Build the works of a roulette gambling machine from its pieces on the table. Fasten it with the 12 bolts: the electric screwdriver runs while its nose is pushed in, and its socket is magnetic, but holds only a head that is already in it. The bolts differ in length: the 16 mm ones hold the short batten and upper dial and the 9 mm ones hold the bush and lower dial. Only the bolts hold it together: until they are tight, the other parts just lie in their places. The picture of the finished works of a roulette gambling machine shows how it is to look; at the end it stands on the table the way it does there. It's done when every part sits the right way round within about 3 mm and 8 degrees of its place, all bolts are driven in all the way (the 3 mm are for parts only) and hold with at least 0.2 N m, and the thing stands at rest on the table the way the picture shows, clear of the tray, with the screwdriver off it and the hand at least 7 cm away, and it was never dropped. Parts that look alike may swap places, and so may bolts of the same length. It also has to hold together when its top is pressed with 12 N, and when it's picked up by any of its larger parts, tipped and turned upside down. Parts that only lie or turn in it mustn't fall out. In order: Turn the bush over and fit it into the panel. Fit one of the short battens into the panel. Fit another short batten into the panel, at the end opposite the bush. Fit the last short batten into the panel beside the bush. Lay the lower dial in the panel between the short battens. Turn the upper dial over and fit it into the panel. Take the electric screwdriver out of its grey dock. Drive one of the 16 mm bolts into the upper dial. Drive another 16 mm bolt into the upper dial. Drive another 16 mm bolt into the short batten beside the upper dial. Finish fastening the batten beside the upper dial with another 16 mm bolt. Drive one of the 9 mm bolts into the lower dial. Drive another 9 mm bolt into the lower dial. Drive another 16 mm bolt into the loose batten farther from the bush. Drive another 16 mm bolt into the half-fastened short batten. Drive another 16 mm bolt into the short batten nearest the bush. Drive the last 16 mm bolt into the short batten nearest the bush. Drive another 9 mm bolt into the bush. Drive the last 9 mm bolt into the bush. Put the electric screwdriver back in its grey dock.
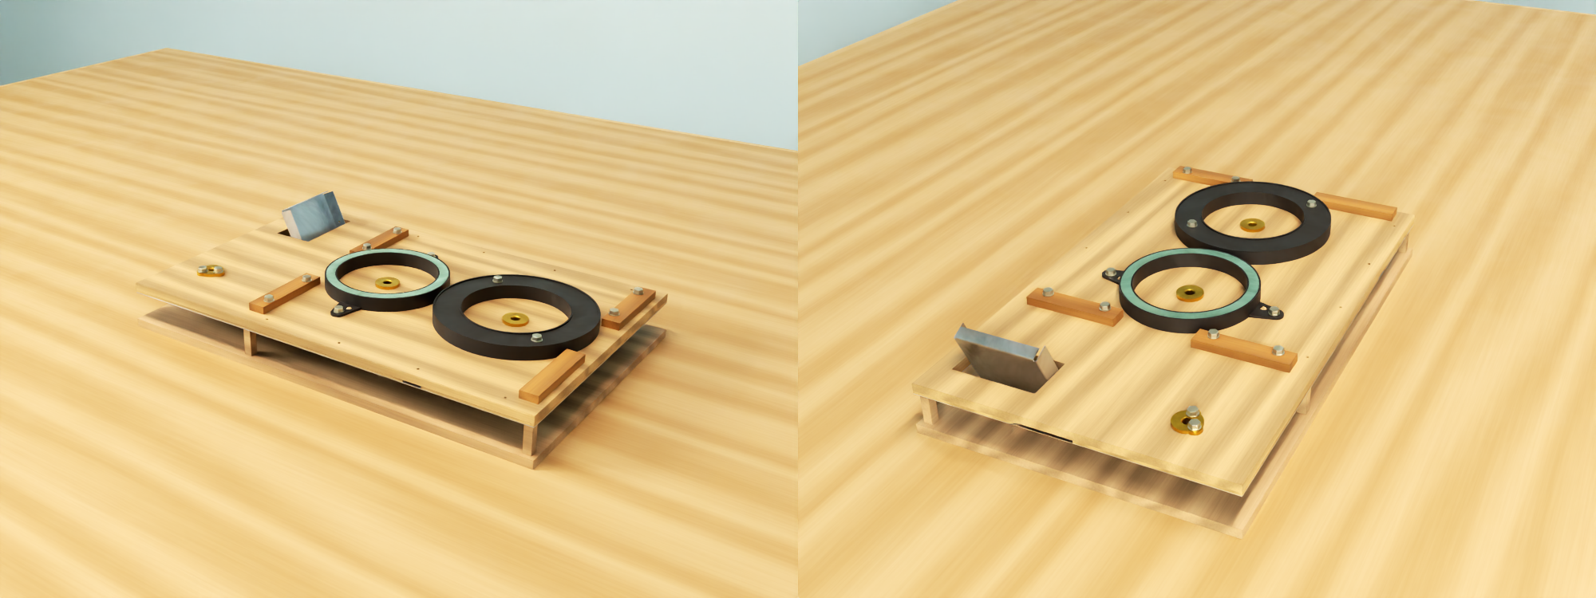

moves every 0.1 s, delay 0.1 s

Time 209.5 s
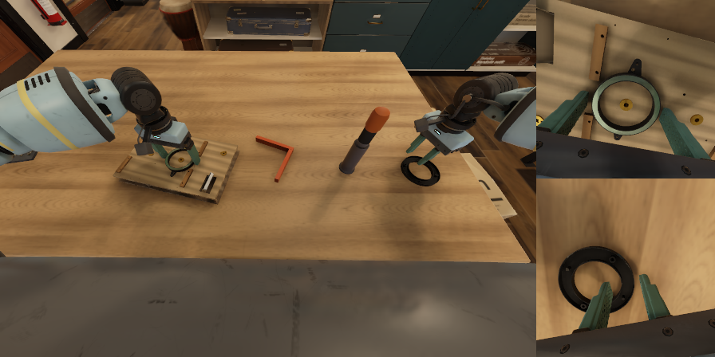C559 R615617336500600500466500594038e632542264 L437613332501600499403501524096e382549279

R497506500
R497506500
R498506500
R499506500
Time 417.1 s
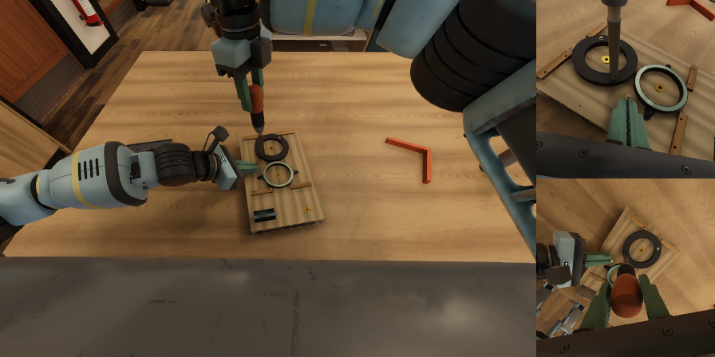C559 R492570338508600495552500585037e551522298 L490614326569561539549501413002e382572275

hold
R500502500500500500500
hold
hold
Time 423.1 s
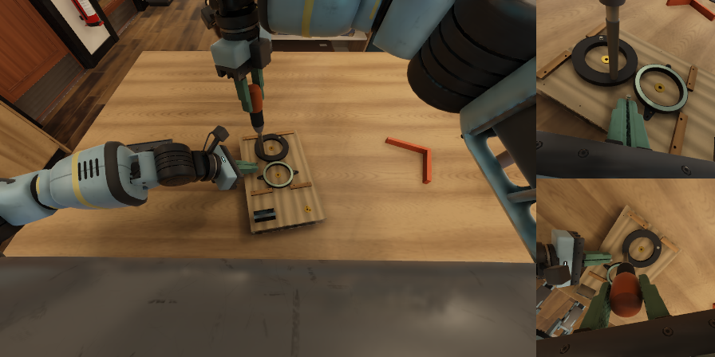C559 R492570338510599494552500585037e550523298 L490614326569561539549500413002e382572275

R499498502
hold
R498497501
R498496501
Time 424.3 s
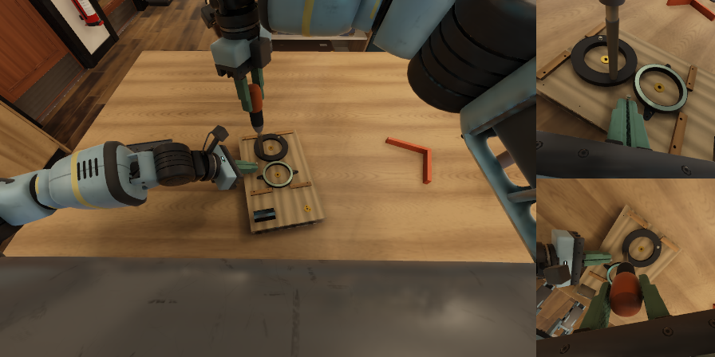C559 R492570338509599494552500585037e550523298 L490614326569562539549500413002e382572275

hold
hold
hold
hold
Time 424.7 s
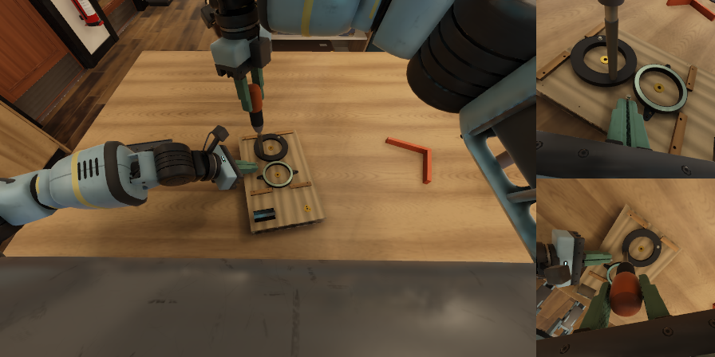C559 R492570338510599494552500585037e550523298 L490614326569561539549500413002e382572275

R500499500501500501500
hold
hold
hold
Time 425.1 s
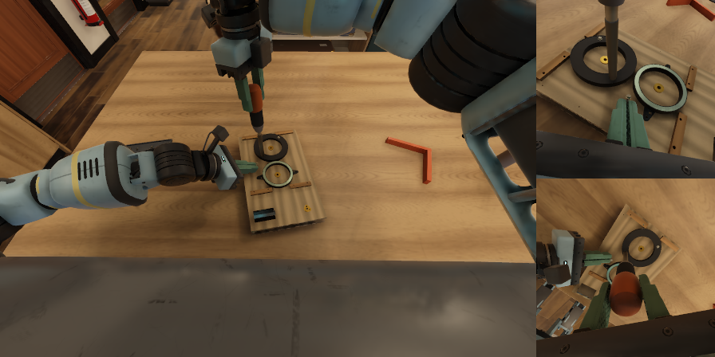C559 R492570338509599494552500585037e550523298 L490614326569561539549500413002e382572275

hold
hold
hold
hold
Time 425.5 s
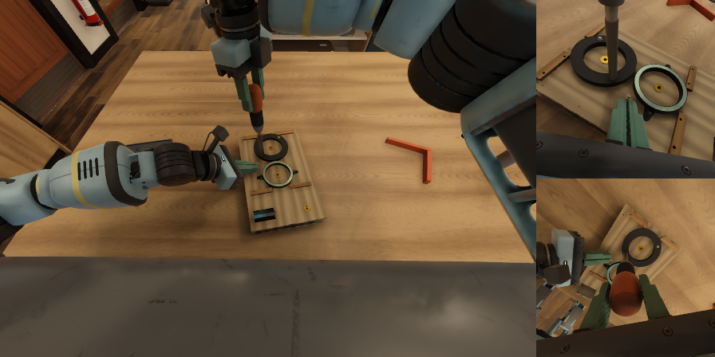C559 R492570338510599494552500585037e550522298 L490614326569561539549500413002e382572275

hold
hold
hold
hold
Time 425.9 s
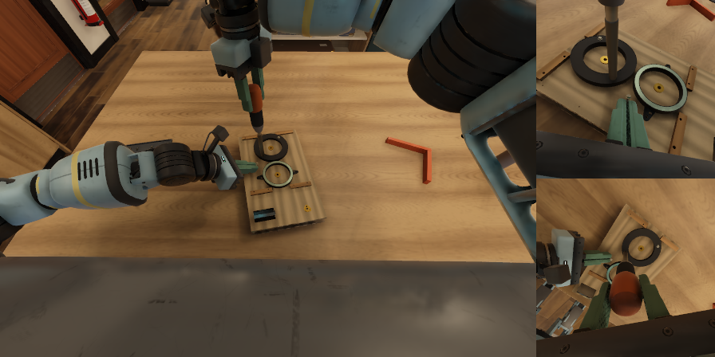C559 R492570338510599494552500585037e550522298 L490614326569561539549500413002e382572275

hold
hold
hold
hold
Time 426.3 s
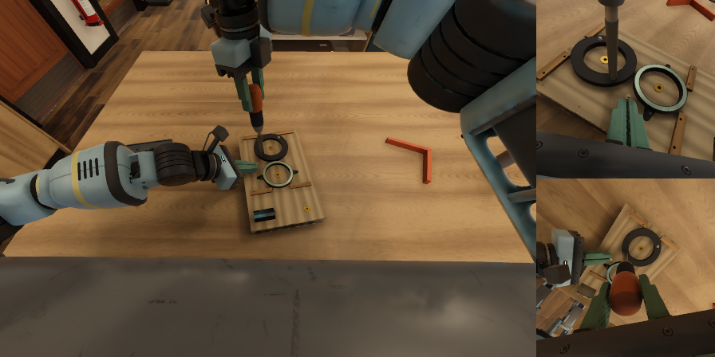C559 R492570338510599494552500585037e550522298 L490614326569561539549500413002e382572275

hold
hold
hold
hold
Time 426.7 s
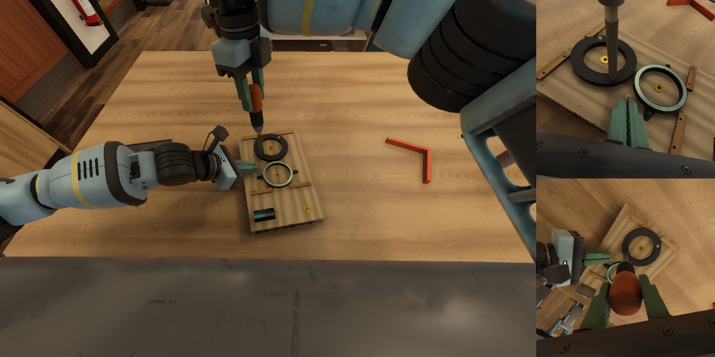C559 R492570338510599494552500585037e550522298 L490614326569561539549500413002e382572275

hold
hold
hold
hold
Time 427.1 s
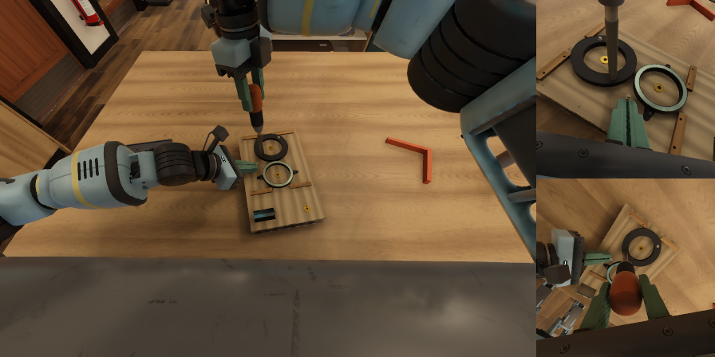C559 R492570338510599494552500585037e550522298 L490614326569561539549500413002e382572275

hold
hold
hold
hold
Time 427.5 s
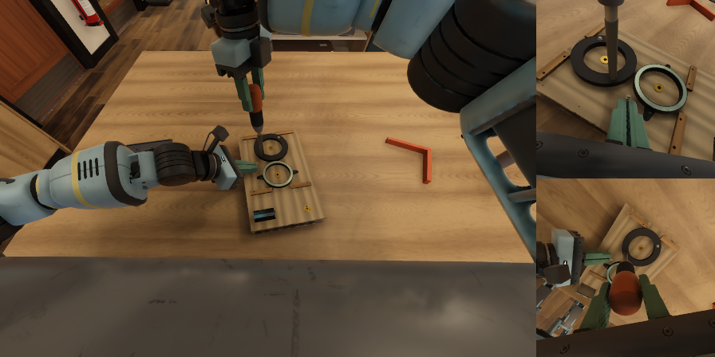C559 R492570338510599494552500585037e550522298 L490614326569561539549500413002e382572275

hold
hold
R499501501
R498500501
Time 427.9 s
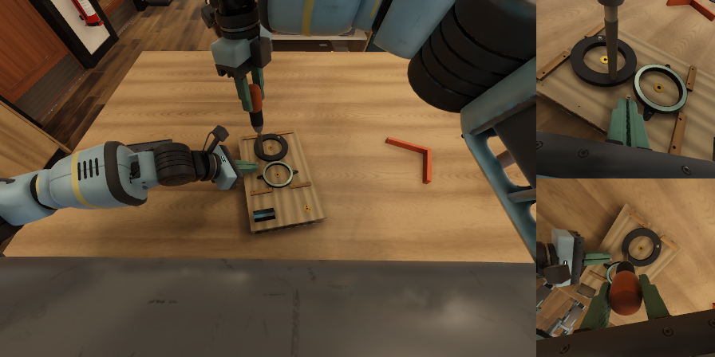C559 R492570338510599494552500585037e550522298 L490614326569561539549500413002e382572275

hold
hold
hold
hold
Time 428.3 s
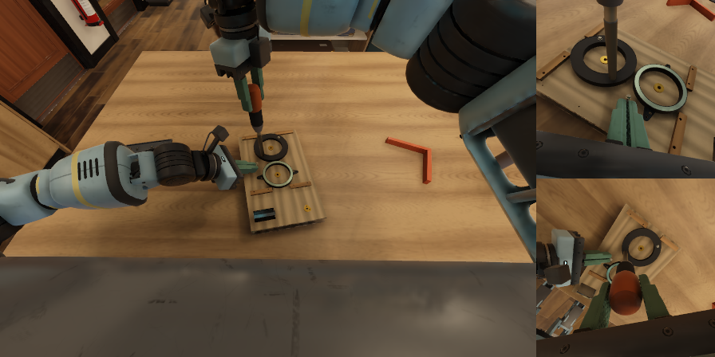C559 R492570338510599494552500585037e549522298 L490614326569561539549500413002e382572275

hold
hold
hold
hold
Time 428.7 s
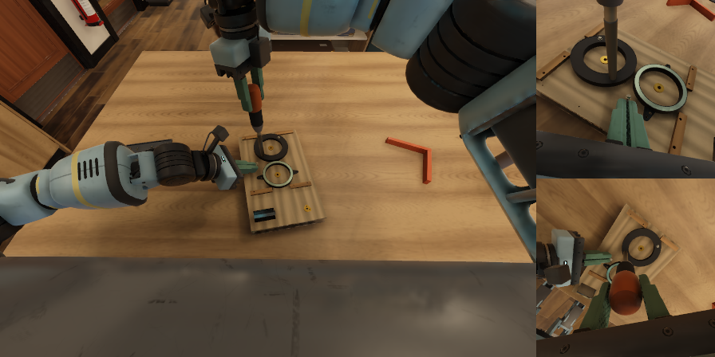C559 R492570338510599494552500585037e549522298 L490614326569561539549500413002e382572275

hold
hold
hold
hold
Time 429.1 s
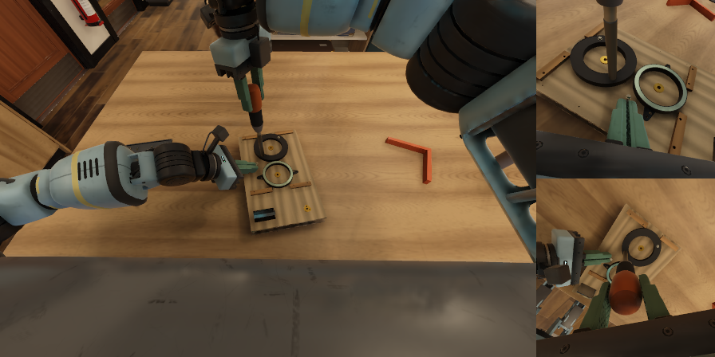C559 R492570338510599494552500585037e549522298 L490614326569561539549500413002e382572275

hold
hold
hold
hold
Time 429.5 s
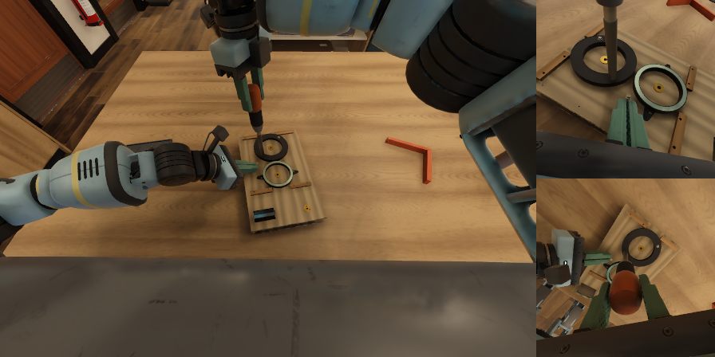C559 R492570338510599494552500585037e549522298 L490614326569561539549500413002e382572275

hold
hold
hold
hold
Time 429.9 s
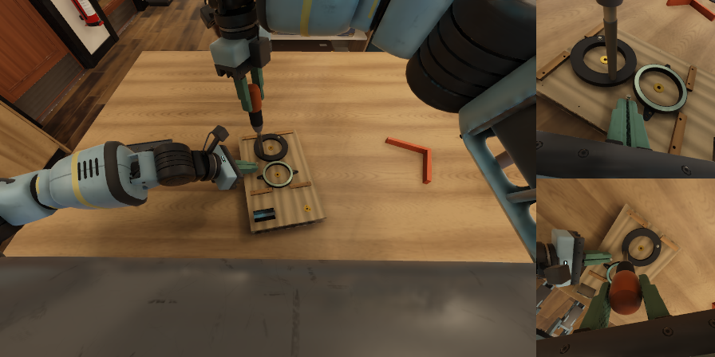C559 R492570338510599494552500585037e549522298 L490614326569561539549500413002e382572275

hold
hold
hold
L500499500
